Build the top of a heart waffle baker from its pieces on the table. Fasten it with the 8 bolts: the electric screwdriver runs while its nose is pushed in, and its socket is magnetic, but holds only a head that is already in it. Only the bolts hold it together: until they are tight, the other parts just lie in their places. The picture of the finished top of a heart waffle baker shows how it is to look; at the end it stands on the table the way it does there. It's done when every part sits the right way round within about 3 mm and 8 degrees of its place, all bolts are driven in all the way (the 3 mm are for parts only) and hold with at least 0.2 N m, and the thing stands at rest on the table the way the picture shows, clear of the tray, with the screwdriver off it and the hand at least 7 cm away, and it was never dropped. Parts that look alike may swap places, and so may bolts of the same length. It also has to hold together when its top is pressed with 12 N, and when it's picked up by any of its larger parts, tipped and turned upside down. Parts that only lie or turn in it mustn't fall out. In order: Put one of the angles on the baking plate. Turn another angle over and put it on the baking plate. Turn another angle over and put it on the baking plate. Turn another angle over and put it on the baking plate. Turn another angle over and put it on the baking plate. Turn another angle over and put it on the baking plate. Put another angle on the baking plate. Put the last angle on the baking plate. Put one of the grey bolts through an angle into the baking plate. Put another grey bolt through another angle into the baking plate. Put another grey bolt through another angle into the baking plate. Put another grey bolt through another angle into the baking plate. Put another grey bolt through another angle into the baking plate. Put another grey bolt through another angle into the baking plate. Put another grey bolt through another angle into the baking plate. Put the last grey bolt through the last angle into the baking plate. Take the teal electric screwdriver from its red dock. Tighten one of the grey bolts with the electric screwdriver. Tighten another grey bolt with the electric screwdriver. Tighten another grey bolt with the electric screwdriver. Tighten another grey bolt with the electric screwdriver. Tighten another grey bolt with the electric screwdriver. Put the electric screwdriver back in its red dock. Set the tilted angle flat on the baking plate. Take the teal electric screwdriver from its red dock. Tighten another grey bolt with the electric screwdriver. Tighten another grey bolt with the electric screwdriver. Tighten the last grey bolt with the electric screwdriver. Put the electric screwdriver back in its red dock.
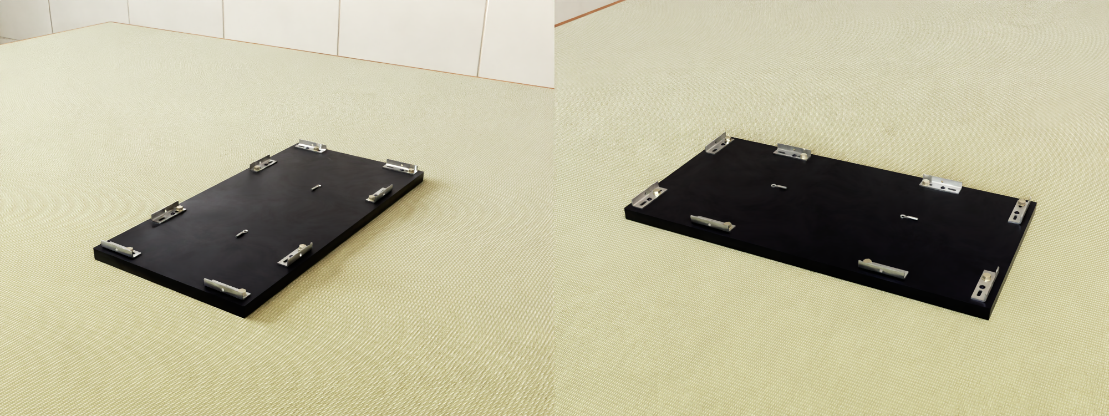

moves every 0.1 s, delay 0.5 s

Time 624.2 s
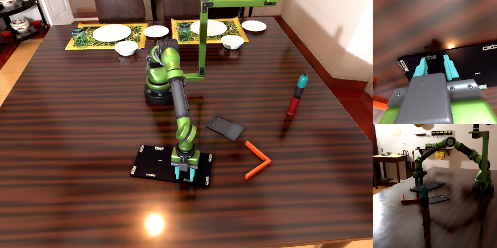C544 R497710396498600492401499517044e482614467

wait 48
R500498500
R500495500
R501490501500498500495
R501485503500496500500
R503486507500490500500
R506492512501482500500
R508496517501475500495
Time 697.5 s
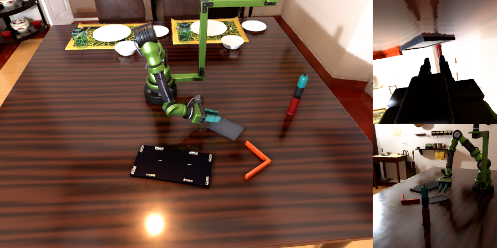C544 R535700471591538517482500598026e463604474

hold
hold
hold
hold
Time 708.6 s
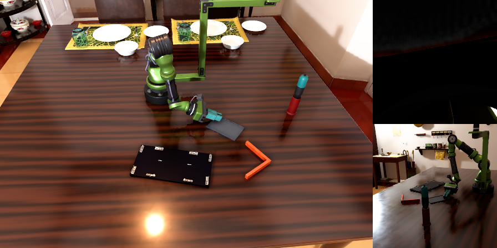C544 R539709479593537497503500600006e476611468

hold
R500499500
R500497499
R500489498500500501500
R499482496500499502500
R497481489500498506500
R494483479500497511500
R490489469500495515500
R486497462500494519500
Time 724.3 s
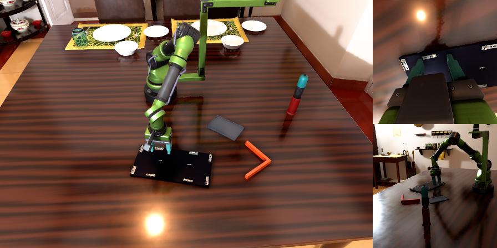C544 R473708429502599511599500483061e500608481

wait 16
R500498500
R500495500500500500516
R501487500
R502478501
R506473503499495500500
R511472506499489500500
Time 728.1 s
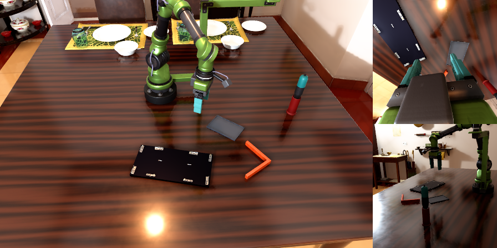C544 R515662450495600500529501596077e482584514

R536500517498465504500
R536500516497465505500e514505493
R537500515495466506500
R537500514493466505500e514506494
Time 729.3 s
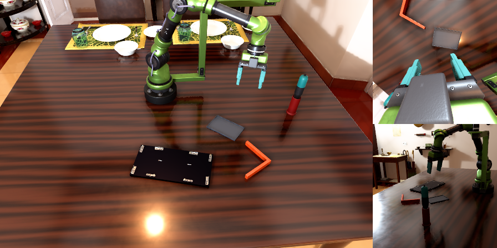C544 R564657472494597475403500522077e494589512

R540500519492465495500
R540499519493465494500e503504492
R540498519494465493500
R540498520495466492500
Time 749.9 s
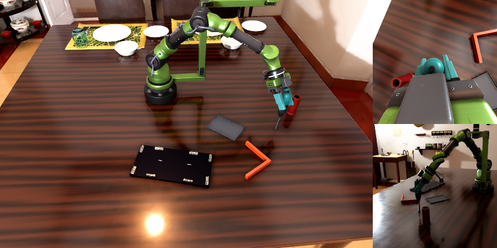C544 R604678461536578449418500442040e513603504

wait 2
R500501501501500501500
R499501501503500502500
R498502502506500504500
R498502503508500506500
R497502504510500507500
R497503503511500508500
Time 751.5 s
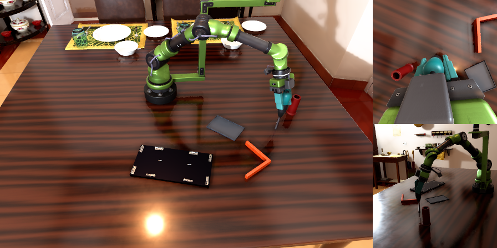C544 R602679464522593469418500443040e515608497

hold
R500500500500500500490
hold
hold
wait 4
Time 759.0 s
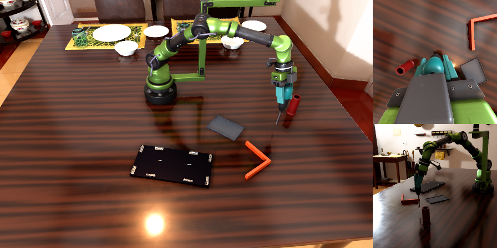C544 R600669463520594472418500442040e514607498

R455501475500502501500
R455500474500502500500
R455498474500502500500
R454498475
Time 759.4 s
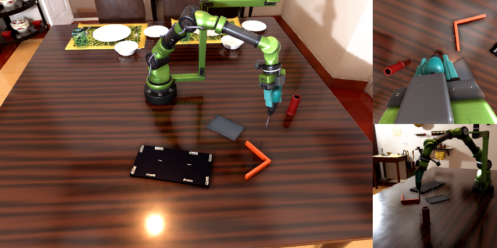C544 R586668455519594471417500444040e503599496

R454498475500502501500
R455498475
R456499476500502500500
R458500477500502500500e481497499
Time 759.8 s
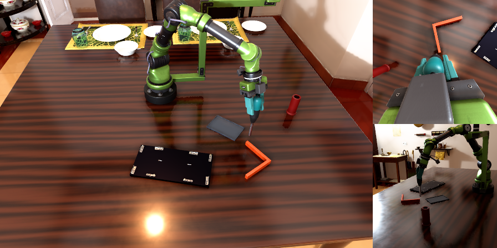C544 R564668442518594471415500447040e490593496

R460500479500502500500
R467500482
R476500487500501501500
R486501493
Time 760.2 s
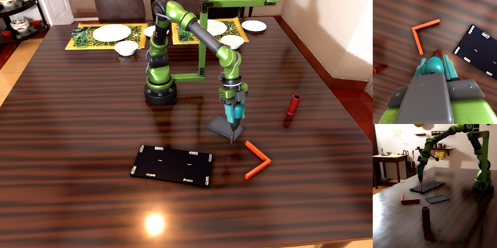C544 R543668431517594471414500449040e480589498

R494503497
hold
hold
R500499500
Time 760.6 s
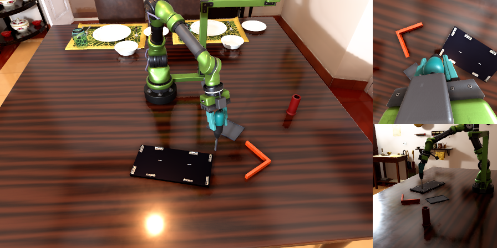C544 R528668423517594471413500451040e473588497

hold
hold
hold
hold
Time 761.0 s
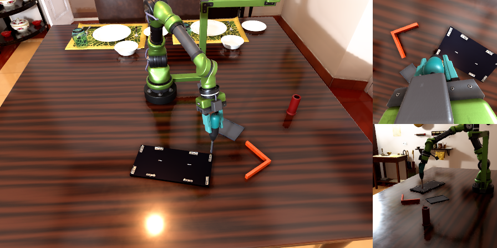C544 R524670421516594471413499451040e472588497

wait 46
R500499499
R500500498501500499500
R499502496504500499500
R498504493507500499500
R497505489509500498500
R497506488510500498500
R497507489511500498500
R497508490510500498500
R497507492507500498500
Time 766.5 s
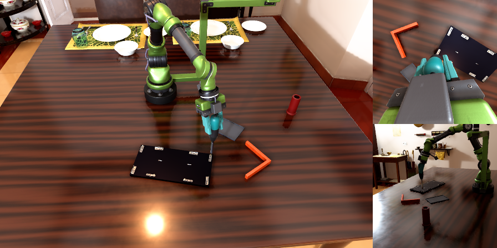C544 R524670420516595473413501452040e471589495

R498504495504500499500
R499501498502500500500
R500499500501500500500
hold
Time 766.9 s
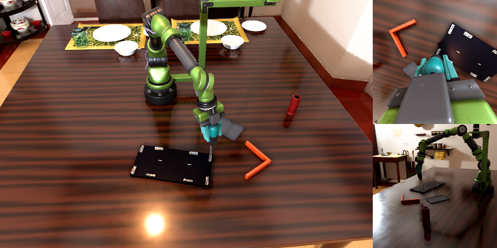C544 R523674415519598491413513453040e471595484

R500499500
hold
hold
hold
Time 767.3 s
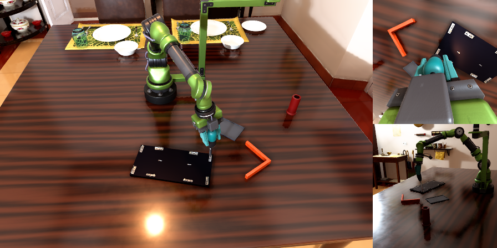C544 R522676413520598496413516454040e471599479

hold
hold
hold
hold
hold
R500500499
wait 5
R500500500
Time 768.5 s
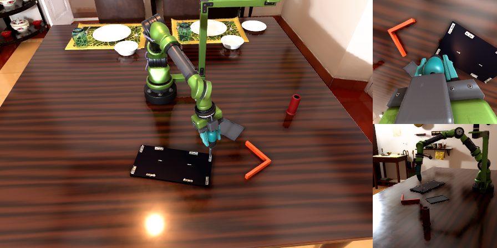C544 R522676413521598497413517454040e471599479

hold
hold
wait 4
R500500501
R500500502
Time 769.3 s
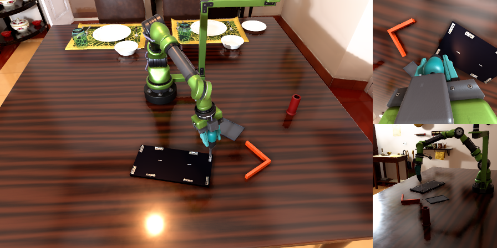C544 R522676413520598497413517454040e471600479

R500499503
R500499502
R501500502
hold
hold
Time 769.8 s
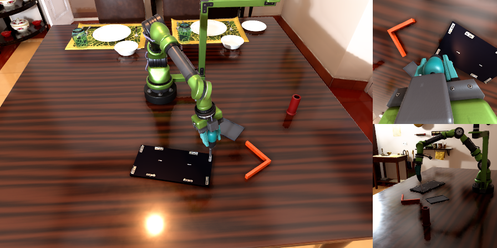C544 R522676413520598497413517454040e471600479

hold
hold
hold
hold
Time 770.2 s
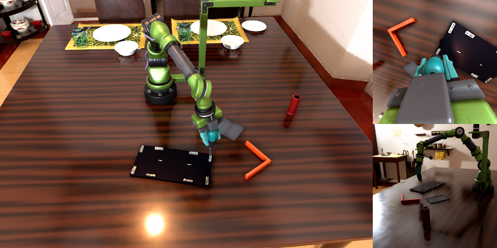C544 R522676414521598496413516454040e471599480

hold
Re511498505
hold
hold
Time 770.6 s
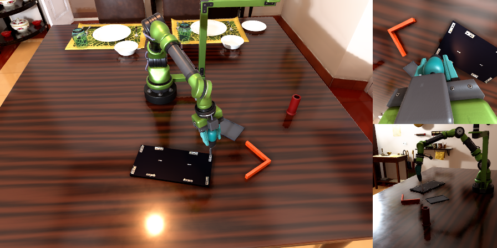C544 R522676414520598496413516454040e471599480

hold
hold
hold
R500500502500500500500
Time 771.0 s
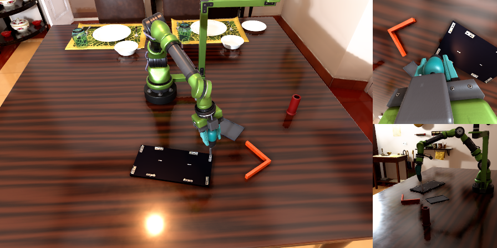C544 R522676414521598496413516454040e473598481

R500499504498500500500
R501499506496500501500
R501499508494500501500
R501499509493500501500
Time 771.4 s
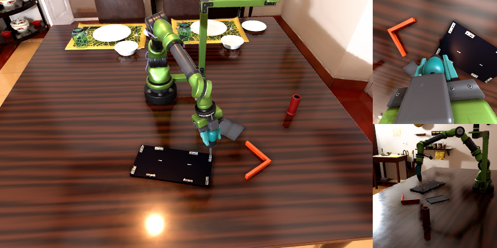C544 R522676414520598496413516454040e474598481

R502499509492500502500
R502499510492500502500
R501499509492500501500
R501498508492500501500
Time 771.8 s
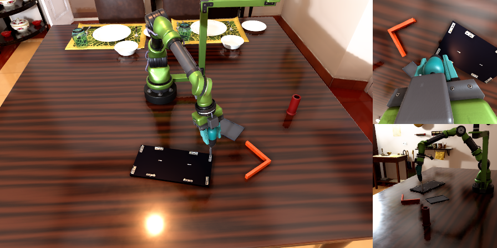C544 R523676415520598491413513453040e473596484

R502498506494500501500
R501498503
R500499501499500500500
R500500501
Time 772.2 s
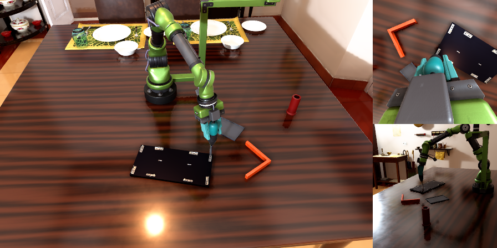C544 R523675420517596479413505452040e474591492

hold
R500500500
hold
hold
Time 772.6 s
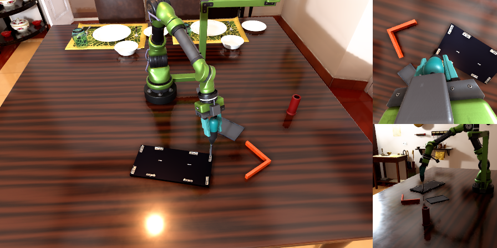C544 R524675422516594471413500451040e474588497

hold
hold
hold
Re505500503
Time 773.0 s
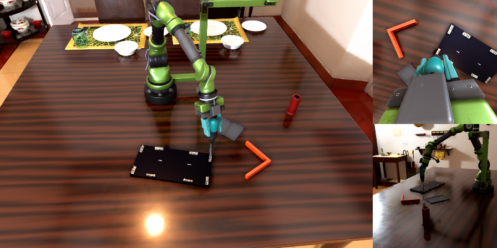C544 R524675422516594471413500451040e474588497

hold
hold
hold
hold
hold
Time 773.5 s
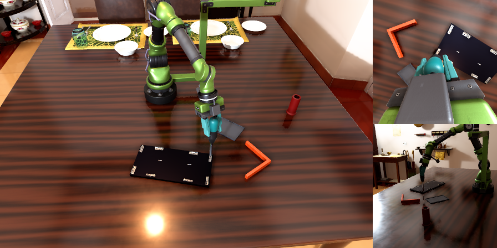C544 R524675422516594471413500452040e474588497

hold
hold
hold
hold
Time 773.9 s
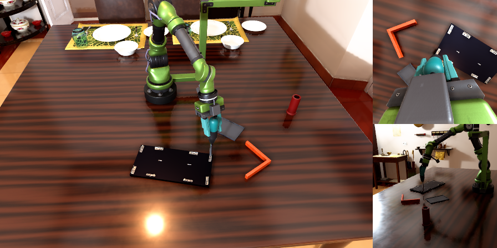C544 R524675422516594471413500451040e475588498

hold
hold
hold
hold
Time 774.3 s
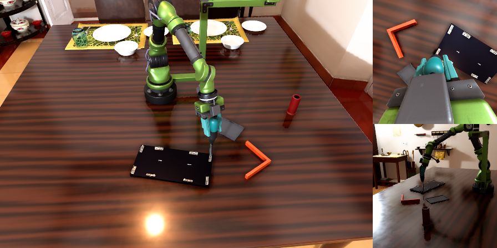C544 R524675422516594471413500451040e475588498

hold
hold
hold
hold
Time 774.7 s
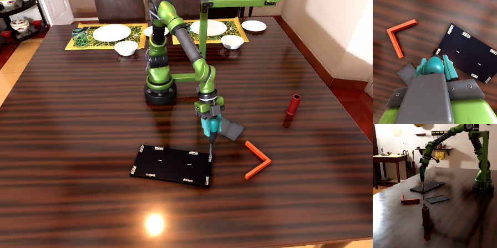C544 R524675422516594471413500451040e475588498

R500501500
R500503500
R500504500
R500504500
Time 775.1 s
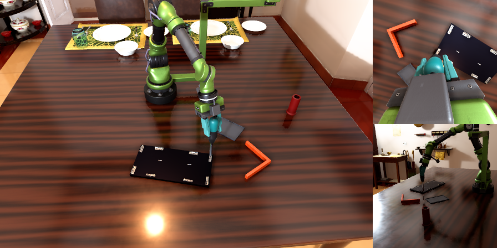C544 R524675422516594471413500451040e475588498

R500504500
R500504500
R500504500
R500504500
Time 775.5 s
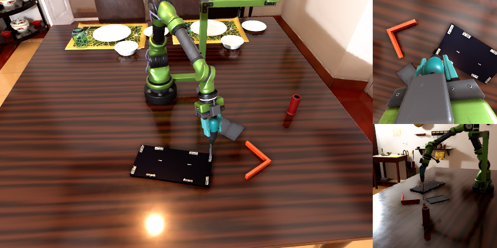C544 R524676422516594471413500451040e475588498

R500504500
R500505500
hold
hold
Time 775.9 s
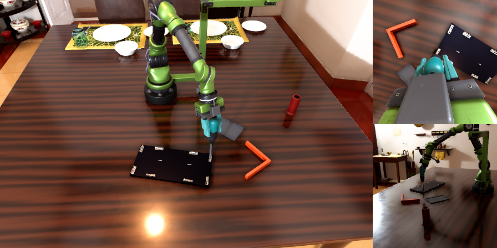C544 R524676422516594471413500451040e476588498

hold
hold
R500504500
R500505500
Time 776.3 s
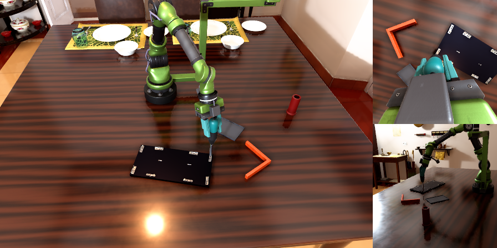C544 R524676422516594471413500451040e476588498

hold
hold
hold
hold
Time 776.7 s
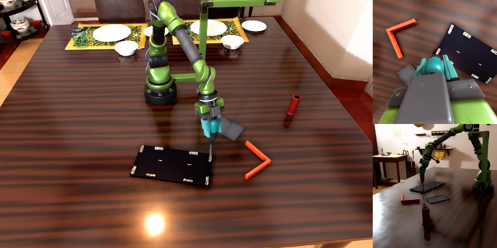C544 R524676422516594471413500451040e476588498

hold
hold
hold
R500505500
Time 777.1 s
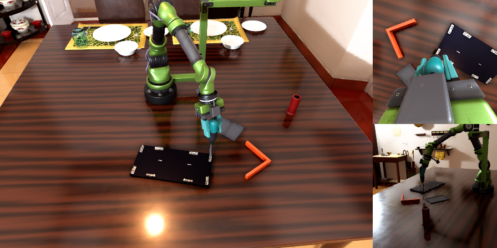C544 R524677422516594471413500451040e476588498

hold
R500504500
hold
hold
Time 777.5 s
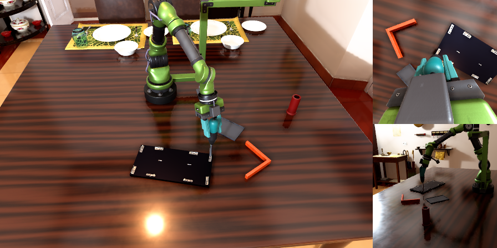C544 R524677422516594471413500451040e476588498

hold
hold
R500505500
hold
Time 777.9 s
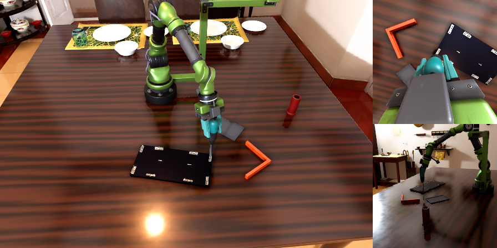C544 R524677422516594471413500451040e476589497

hold
R500504500
hold
hold
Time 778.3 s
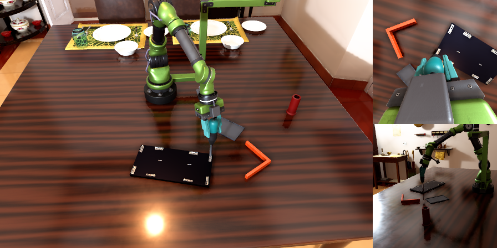C544 R524677422516594471413500451040e476589497

hold
hold
Re506500501
hold
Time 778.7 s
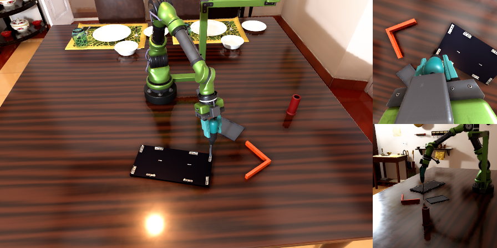C544 R524677422516594471413500451040e476589497

hold
hold
hold
hold
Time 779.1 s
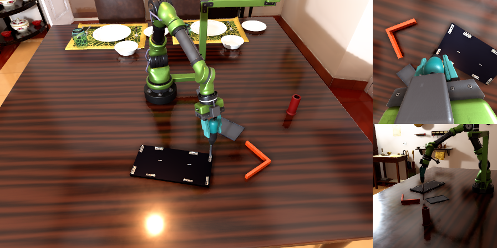C544 R524677422516594471413500451040e476589497

hold
hold
hold
R499503500
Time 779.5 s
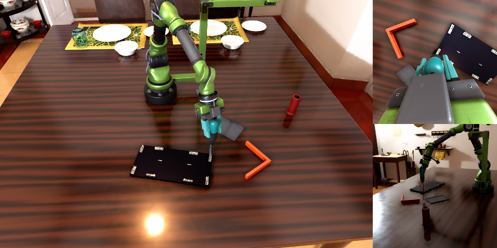C544 R524677422516594471413500451040e477588498

R497500499501500498500
R494498498503500495500
R490499496505500492500
R487501494506500489500
R485502492508500488500
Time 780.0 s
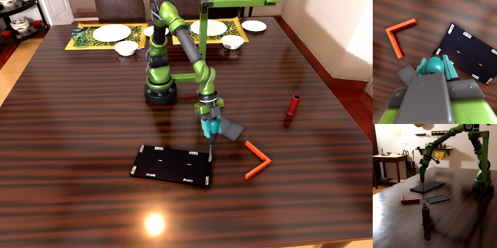C544 R524677422516594471413500451040e477588498

R485503491508500488500
R486504492507501489500
R489504494506501491500
R492503496504500494500
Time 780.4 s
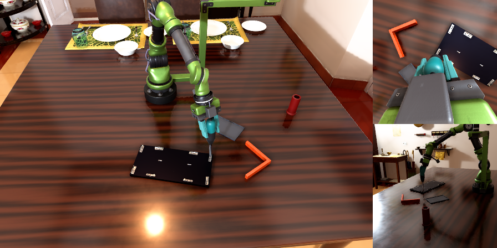C544 R521676421524594474413509451040e473588497

R495502497502500496500
hold
R499499500
R499497500
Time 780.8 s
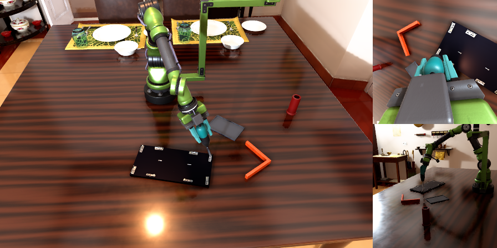C544 R516677418540590483416529453040e465591491

R499494500
R500492500500500501500
R503489501498500503500
R506484501496500506500
